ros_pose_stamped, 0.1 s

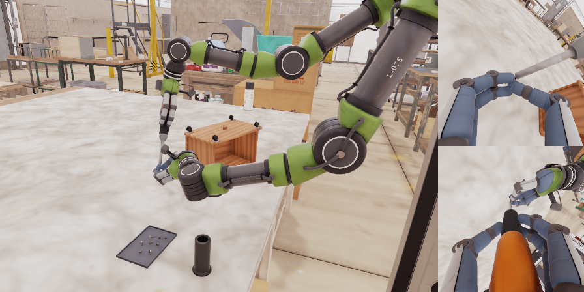R 720 58 274, -8 51 -86, -60 66 45, 19, tips 0 -19 144, 12 18 145, -12 15 146. L 700 124 145, 84 -36 -41, -14 -86 49, 0, tips 0 4 128, 12 -4 130, -12 -4 131. Base. Camera 247 913 565, 30 -89 -35, -94 -33 4
right_pose: {position: {x: 0.7199, y: 0.0575, z: 0.2742}, orientation: {x: -0.319, y: 0.910, z: 0.262, w: 0.046}}
right_gripper: {position: 0.0188}
right_thumb: {thumb_x: 0.0000, thumb_y: -0.0190, thumb_z: 0.1442}
right_index: {index_x: 0.0115, index_y: 0.0185, index_z: 0.1455}
right_middle: {middle_x: -0.0115, middle_y: 0.0152, middle_z: 0.1461}
left_pose: {position: {x: 0.6995, y: 0.1241, z: 0.1453}, orientation: {x: 0.837, y: 0.064, z: 0.482, w: 0.253}}
left_gripper: {position: 0.0000}
left_thumb: {thumb_x: 0.0000, thumb_y: 0.0037, thumb_z: 0.1282}
left_index: {index_x: 0.0115, index_y: -0.0038, index_z: 0.1304}
left_middle: {middle_x: -0.0115, middle_y: -0.0039, middle_z: 0.1307}
base: {forward: 0.0000, left: 0.0000, turn_left: 0.000}

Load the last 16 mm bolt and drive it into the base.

right_pose: {position: {x: 0.7195, y: 0.0593, z: 0.2742}, orientation: {x: -0.315, y: 0.911, z: 0.262, w: 0.047}}
right_gripper: {position: 0.0038}
right_thumb: {thumb_x: 0.0000, thumb_y: -0.0008, thumb_z: 0.1369}
right_index: {index_x: 0.0115, index_y: 0.0032, index_z: 0.1388}
right_middle: {middle_x: -0.0115, middle_y: 0.0000, middle_z: 0.1401}
left_pose: {position: {x: 0.6995, y: 0.1239, z: 0.1459}, orientation: {x: 0.836, y: 0.063, z: 0.482, w: 0.253}}
left_thumb: {thumb_x: 0.0000, thumb_y: 0.0022, thumb_z: 0.1274}
left_index: {index_x: 0.0115, index_y: -0.0014, index_z: 0.1292}
left_middle: {middle_x: -0.0115, middle_y: -0.0014, middle_z: 0.1296}
